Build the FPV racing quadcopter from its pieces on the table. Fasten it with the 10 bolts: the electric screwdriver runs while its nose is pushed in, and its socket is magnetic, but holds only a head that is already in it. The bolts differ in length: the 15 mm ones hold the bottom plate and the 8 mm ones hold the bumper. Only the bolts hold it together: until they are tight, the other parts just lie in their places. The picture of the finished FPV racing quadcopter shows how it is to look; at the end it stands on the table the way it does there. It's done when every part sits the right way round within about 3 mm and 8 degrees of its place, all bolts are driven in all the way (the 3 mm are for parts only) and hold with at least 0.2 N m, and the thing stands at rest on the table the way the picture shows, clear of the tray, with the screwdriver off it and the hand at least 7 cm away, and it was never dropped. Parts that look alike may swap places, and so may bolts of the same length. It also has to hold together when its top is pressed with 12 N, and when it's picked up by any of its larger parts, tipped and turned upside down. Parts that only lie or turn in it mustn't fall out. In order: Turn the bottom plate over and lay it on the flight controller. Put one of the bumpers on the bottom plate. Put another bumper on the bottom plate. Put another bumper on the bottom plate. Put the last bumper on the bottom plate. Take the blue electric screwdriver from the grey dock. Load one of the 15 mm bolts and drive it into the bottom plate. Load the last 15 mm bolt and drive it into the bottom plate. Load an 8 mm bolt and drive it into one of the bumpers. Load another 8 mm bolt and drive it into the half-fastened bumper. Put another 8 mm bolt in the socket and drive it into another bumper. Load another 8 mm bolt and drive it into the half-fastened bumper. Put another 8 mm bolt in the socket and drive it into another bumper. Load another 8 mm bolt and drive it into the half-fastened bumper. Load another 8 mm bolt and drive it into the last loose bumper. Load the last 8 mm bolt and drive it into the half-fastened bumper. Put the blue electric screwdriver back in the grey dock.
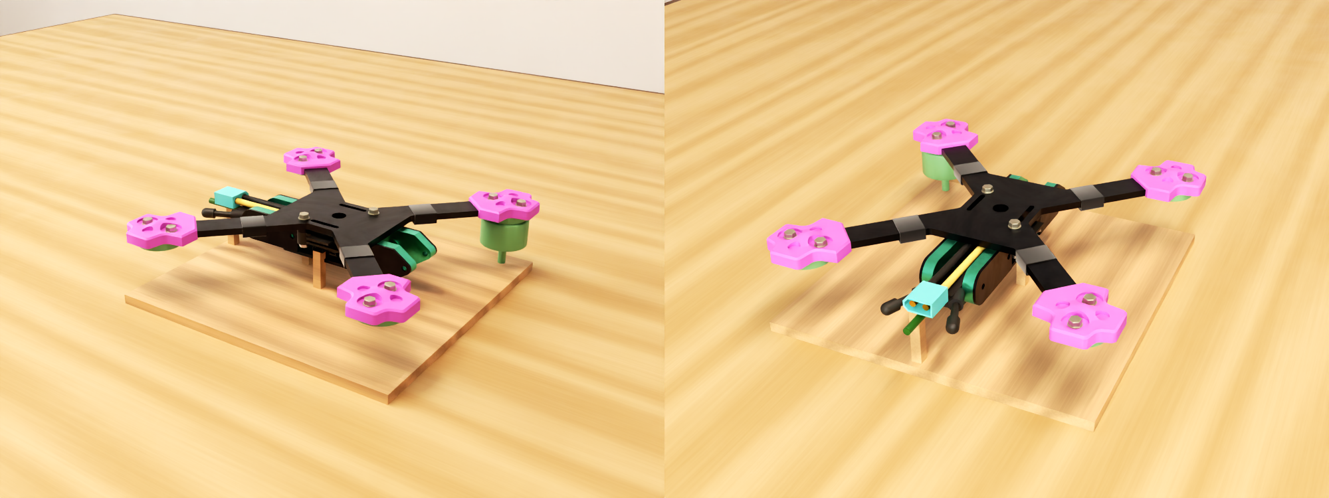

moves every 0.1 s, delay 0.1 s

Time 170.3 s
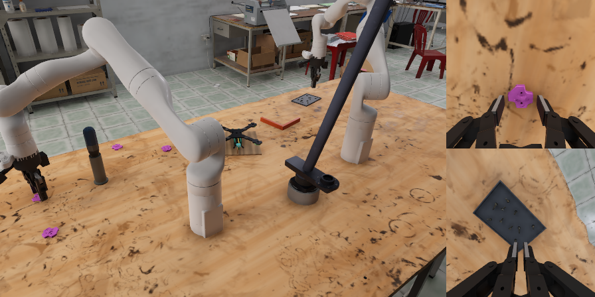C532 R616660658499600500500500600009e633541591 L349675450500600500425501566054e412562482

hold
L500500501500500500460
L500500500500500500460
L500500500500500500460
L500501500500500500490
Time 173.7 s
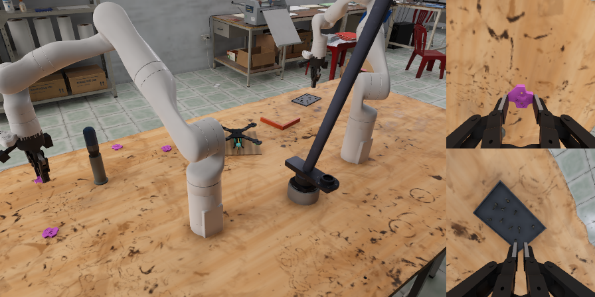C532 R616660658499600500500500600009e634541591 L353659457499600499427500568040e421553484

L519463531498505500500
L519463533498505501500
L521465534498505501500
L522469534498505501500e534488510
L523474533498505501500
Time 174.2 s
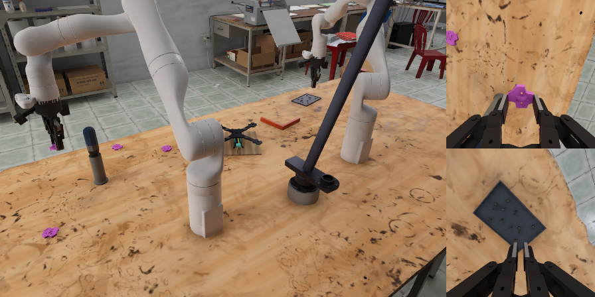C532 R616660658499600500500500600009e634541591 L363640474496600496434501575040e440542489

L525480535498505500500
L526486536498505500500
L527492538498504501500e531501512
L528497539498504501500
L530500539498505501500
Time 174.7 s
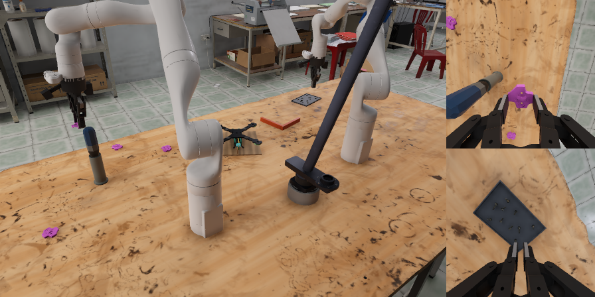C532 R616660658499600500500500600009e634541591 L377631494494600493440502580040e457538495

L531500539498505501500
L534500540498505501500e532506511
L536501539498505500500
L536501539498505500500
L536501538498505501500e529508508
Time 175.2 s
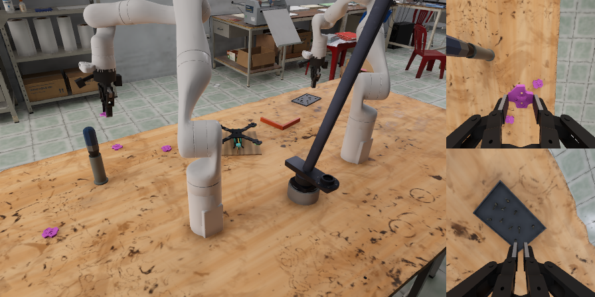C532 R616660658499600500500500600009e633541591 L394631515491599489447505585040e474541501

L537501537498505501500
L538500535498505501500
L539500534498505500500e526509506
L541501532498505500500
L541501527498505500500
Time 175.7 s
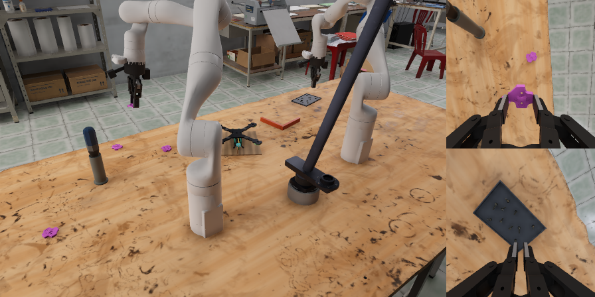C532 R616660658499600500500500600009e633541591 L414631534489598487455507589040e489545504

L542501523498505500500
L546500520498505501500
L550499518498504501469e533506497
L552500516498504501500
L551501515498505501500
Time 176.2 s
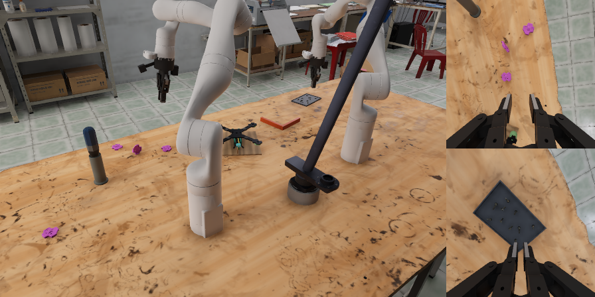C532 R616660658499600500500500600009e633541591 L438632546486598484463510592021e504548504

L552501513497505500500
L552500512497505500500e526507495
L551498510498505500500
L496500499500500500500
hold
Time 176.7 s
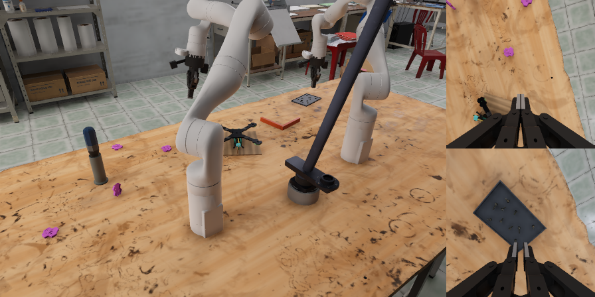C532 R616660658499600500500500600009e633541591 L465631552483597482472513595000e519551501

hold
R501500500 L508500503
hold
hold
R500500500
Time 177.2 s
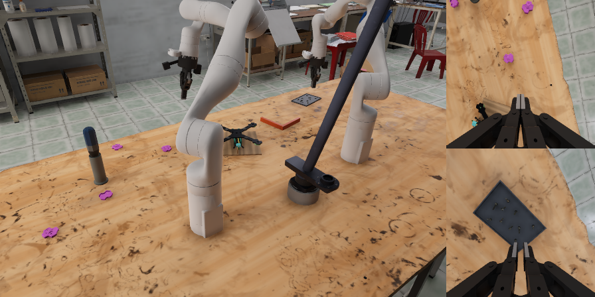C532 R616660658499600500500500600009e634541591 L457632551484597482469513594000e516550502

L499500500
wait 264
L500500499500499500500
L500500495501498500500
L499500489501497500500
L499499482501496500500
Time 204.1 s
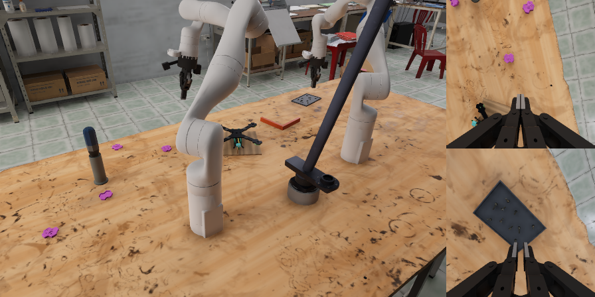C532 R616660658499600500500500600009e634541591 L456632550484597482467512594000e516550501

L498500475502493500500
L497499467503491500500
L496499459503489500500e515483478
L496499453504488501500
L494499449504487501500
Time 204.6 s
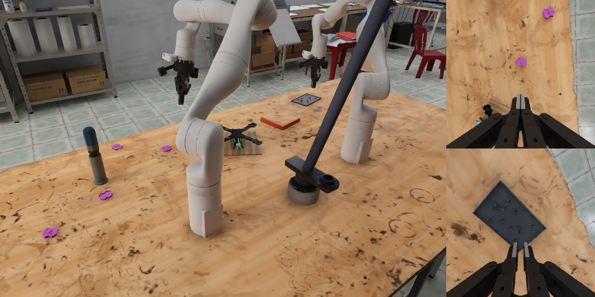C532 R616660658499600500500500600009e634541591 L455631535487598484455508589000e521542493

L492499449504486500500
L491500451503486500500e504484479
L488500454503487500500
L483499457503487500500
L477500458502487500500
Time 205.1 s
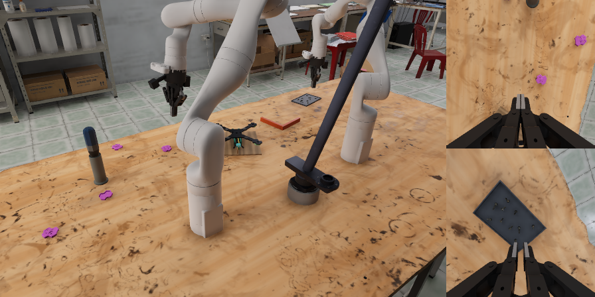C532 R616660658499600500500500600009e634541591 L451632508490599489434502575000e525532480

L473500459502487499523e482490499
L467500461503486499500
L463500465503485499540
L459500468502486500540
L459500470502486499526
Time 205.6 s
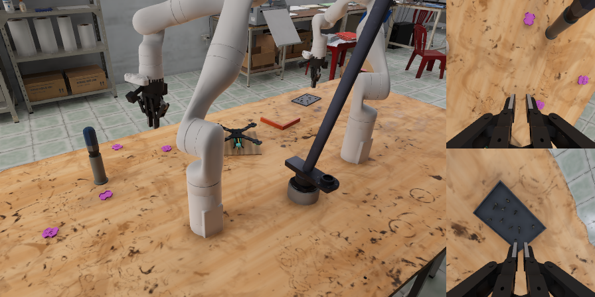C532 R616660658499600500500500600009e634541591 L436632487494600493417499556028e513525479

L461500471502487499500
L463499471503487500500
L464499468503487500500
L466501465502486499500
L469502465502487499500e456501503
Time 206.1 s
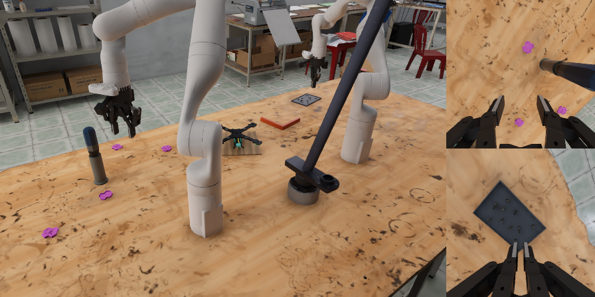C532 R616660658499600500500500600009e633541591 L416632471497600496406499534054e490522481

L473503467502489499500
L478505473502491499500
L484508479501492499500
L489511485500494500500
L492515491500497501500
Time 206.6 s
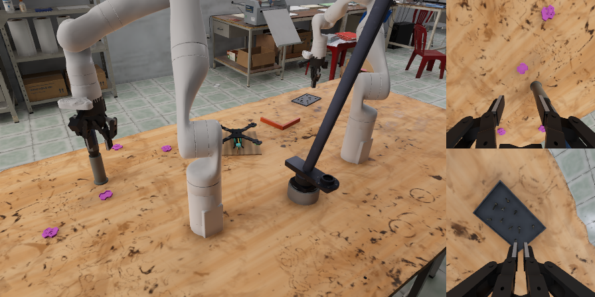C532 R616660658499600500500500600009e634541591 L403634455501600500401501515054e469523481

L496518496
L498520499
L500520500500500500500
L500519500
L501519500
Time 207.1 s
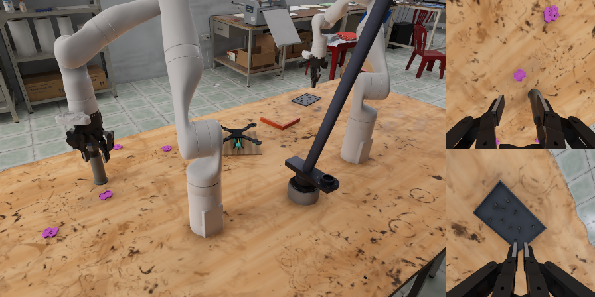C532 R616660658499600500500500600009e633541591 L400644453500600500401501512054e462526483

L500519500
L500520501
L500521500e489511509
L500520501
L499519500
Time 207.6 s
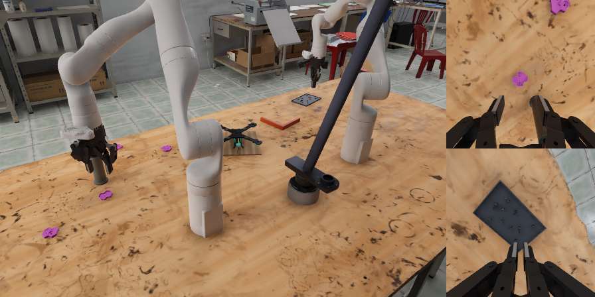C532 R616660658499600500500500600009e633541591 L401655453501600500401501512054e456531487

L500518500
L500516499
L500512499
L500509499
L499506500
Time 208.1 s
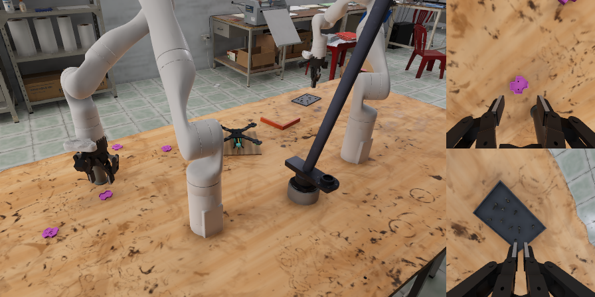C532 R616660658499600500500500600009e633541591 L400664453501600500401501512054e450536489

L499503500
L500501501
hold
L500500500
hold
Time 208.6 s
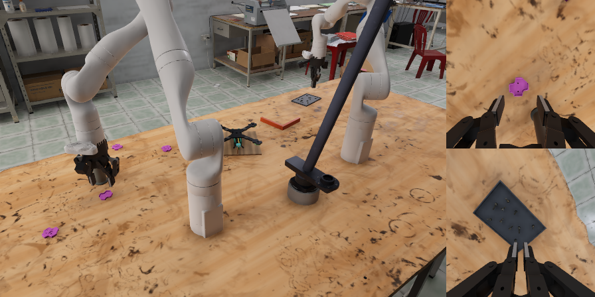C532 R616660658499600500500500600009e634541591 L400666453500600500401500512054e449537489

hold
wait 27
L500501500
L500504500
L501508499
L502512499
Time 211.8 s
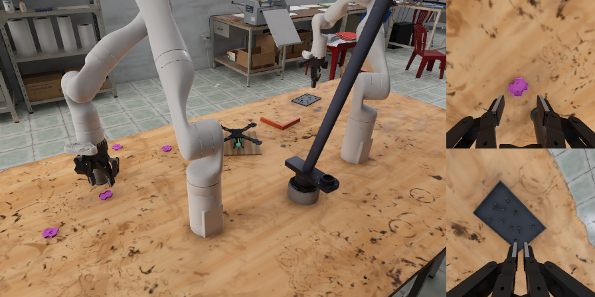C532 R616660658499600500500500600009e634541591 L400666453500600500401500512054e449537489

L502514498
L501515498
L501513499
L501510500
L500507500
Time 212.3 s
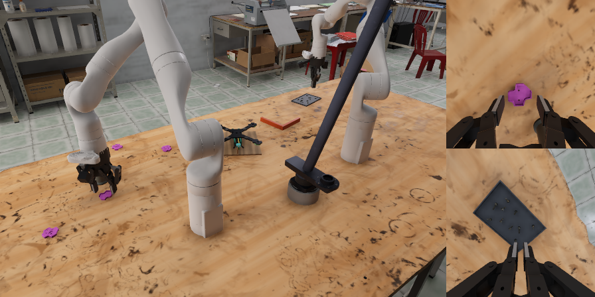C532 R616660658499600500500500600009e634541591 L401673452501600500401501513054e444541491

L500505500
hold
L501501500
L501500500e501502503
hold
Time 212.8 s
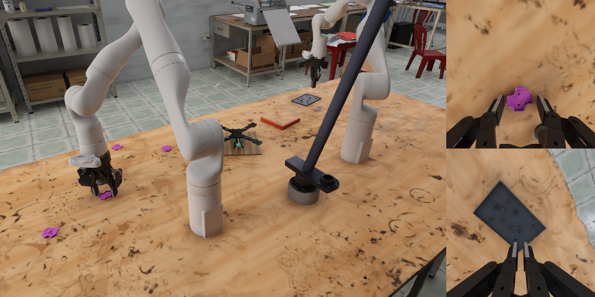C532 R616660658499600500500500600009e634541591 L401676452500600500401500512054e443542491

hold
hold
L500500500500499500460
L500500500500499500460
L500500500500500500460
L500500500500500500460
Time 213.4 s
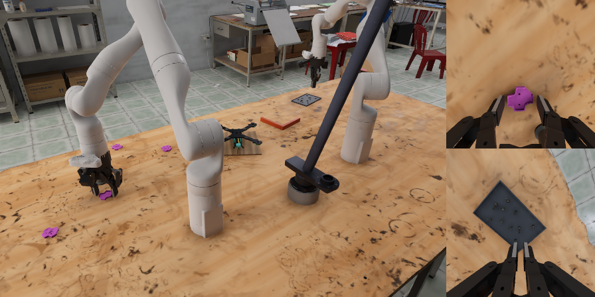C532 R616660658499600500500500600009e634541591 L401676452500600500401500511052e443543492

L500500500500500500490
L500500500500500500490
L500500500500500500490
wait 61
L500498500
L500496500
L499491500
L499487500
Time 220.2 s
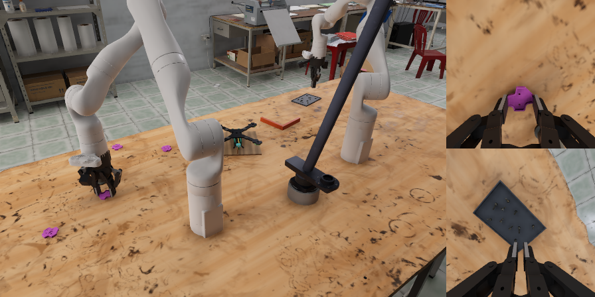C532 R616660658499600500500500600009e634541591 L401675452500600500401500511041e444542491

L500480501
L501475501
L501469501
L502464499
L503461499e525481490
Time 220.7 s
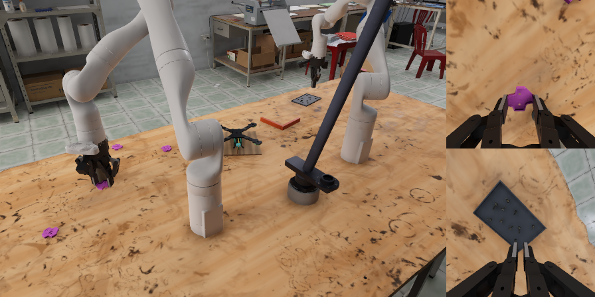C532 R616660658499600500500500600009e634541591 L401663452500600500401500512041e451534488

L504461499
L508462501
L512461504
R499500499 L516461507500501499500e536485489
R498499498499501501500 L517462510
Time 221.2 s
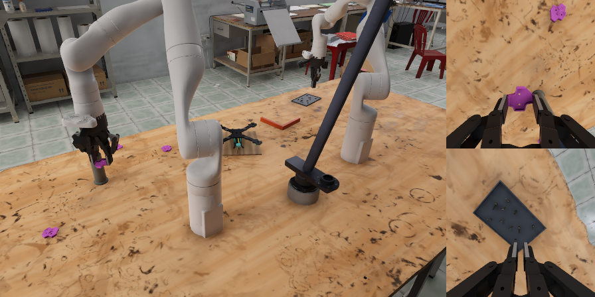C532 R616660658499600500500500600009e634541591 L405642452500600500401500511041e467524481

R494497495498504502500 L519467515500504497500
R490494491498506503503 L521473519502507496500
R484492485496509505500 L520479523504511495500
R479489479494513507506 L517485527505514493500
R473486473491516508500 L515489530507518492500
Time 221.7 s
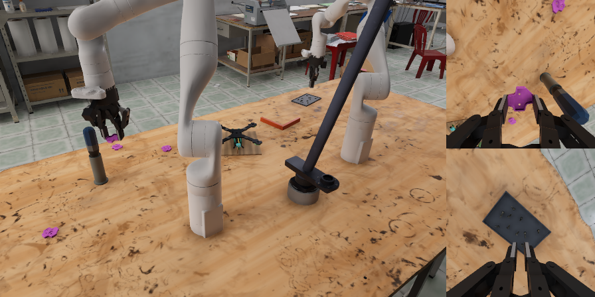C532 R612657653494600497509504600011e634539590 L415626461504600503402503521041e483517473

R465482469490519510503 L513492532509521491500
R463481467489520510500 L513493533512523491500
R465482467488519509504 L514494534513524491500
R465483466486518509500 L515493533514523492500
R463481465485519509503 L518492532515523492500
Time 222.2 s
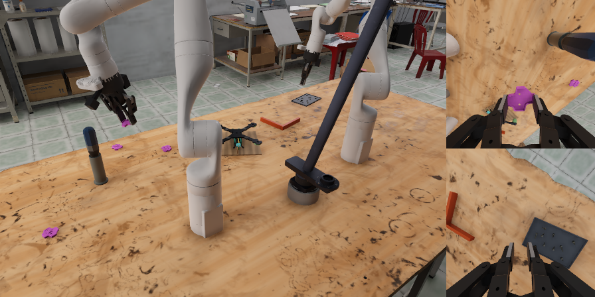C532 R595649637475596484539525589022e634534585 L422621477522596515419510558041e477514467

R462480464484520509500 L519492530516522493500e485501499
R461480464483519508504 L518494529516521494500
R462482464482518507500 L519496528516520495500
R462482464481517507503 L522496528518520495500
R463481466481517506500 L525495529519520495500
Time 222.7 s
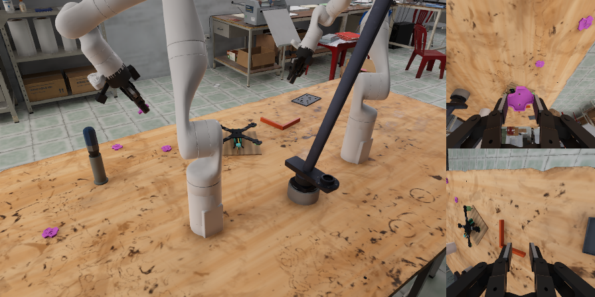C532 R575638618455584470560554559029e634529580 L431618493541587527449497586041e469514466

R464480467481515506503 L526494528520519496500
R463479466480514505500 L526493527521518497500
R464481465479514505504 L524493525522517497500
R463481465478514505500 L526494522522517497500e490505505
R464482466477513504503 L528495520523516498500
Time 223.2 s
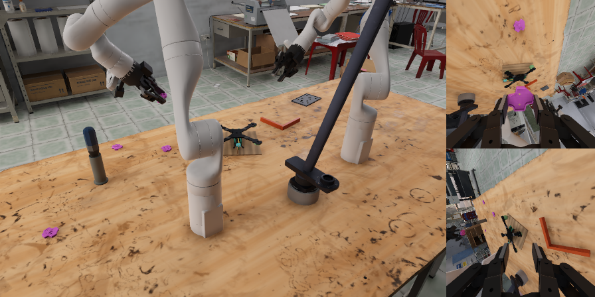C532 R556628599438566458566573517039e632527577 L445614508558572539481466592041e464515466

R464482467477512503500 L530494517524515498500
R466483468478510503504 L531493514524514499500e487498489
R466482468478509503500 L532492513525512499500e484495482
R464481467476509503503 L532490513525511500500e483496482
R464480467475508503500 L531491513525510500500e483499487
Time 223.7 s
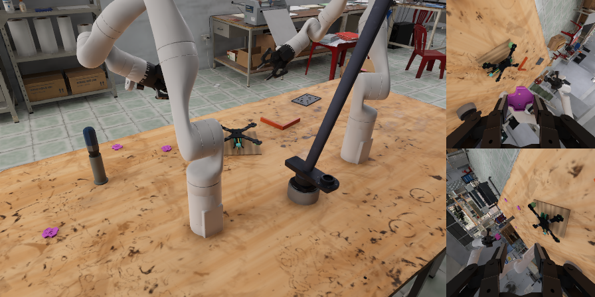C532 R537618582425543450561574472046e629527578 L461611517572551547503430571041e458515463

R465481467475507502500 L530492514525509500500e481502491
R466482468476505502503 L528493516525508500500
R467483468477504502500 L525492518524507501500e485508506
R469484471479504502504 L524491520524506501500e484510507
R470485473481503501500 L523492522525505501500e479512507
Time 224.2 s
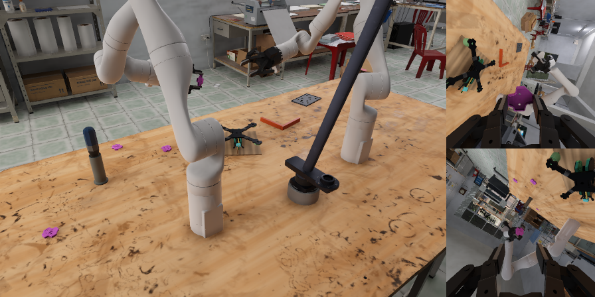C532 R518608564418517445555554436053e623531583 L476606526580529553514406531041e450517461

R472488477484502501500 L523493522525504500500e474515507
R476490480487501501500 L522494521524503500500e470517506
R481494484491501501500 L520494519522502501500e471518505
R486497489 L516495517518501501500e477516506
R491500493498500500500 L512496513513500500500
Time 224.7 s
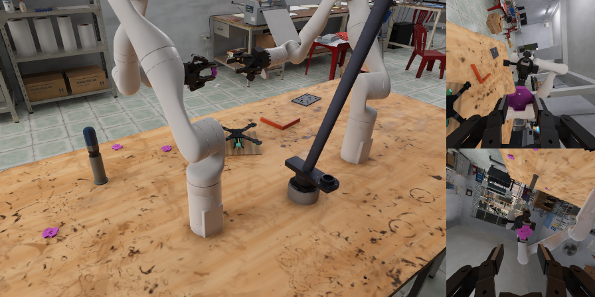C532 R505602552417501445552535422057e616536588 L488601537584507554518403486041e437524464

R495500495 L508498509509500500500
R498500498 L505500505505500500500
L501501502502500500500
R500500499
hold
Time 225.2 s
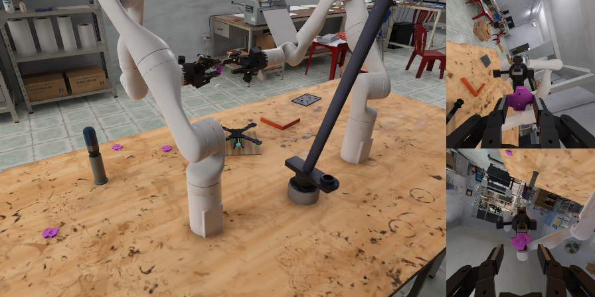C532 R502601550417500445552533421057e614537588 L492600541584500554518406472041e433529467

hold
hold
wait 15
R499501499500501501500
R497501498499501502500
R495501496498502503500
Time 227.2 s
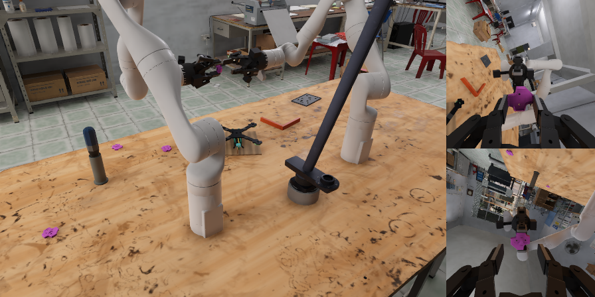C532 R502602549416500445551534421057e614537588 L491600541584500555518406472041e433529467

R492500495498502504500e498515512
R490501493497503505500
R490500494497503505500
R491500494
R492499495499501501500
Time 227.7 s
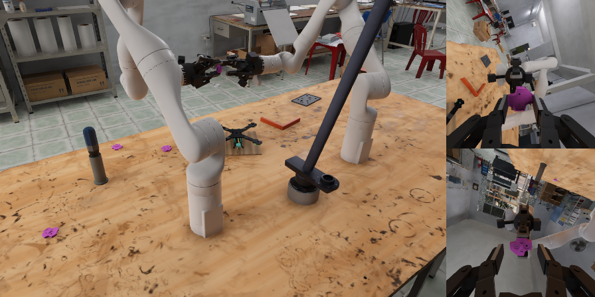C532 R497602547414491449545534418057e611545595 L491600541584500555518406472041e433529467

R493499495
R494500496
R496500497
R498500499
hold
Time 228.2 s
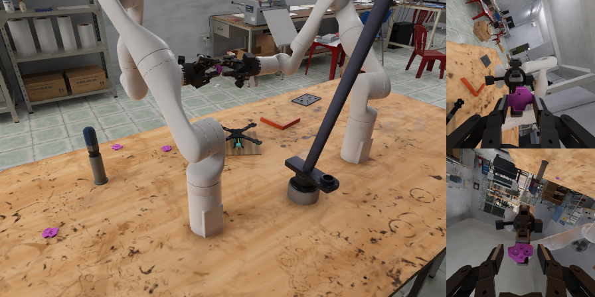C532 R494602545414490450545534417057e608546595 L491600541584500555518406472041e433529467

hold
R500500500
R500500500501500501460
R500500500500500501460
R500500500500500500460
R500500500500500500460
R500500499500500500490
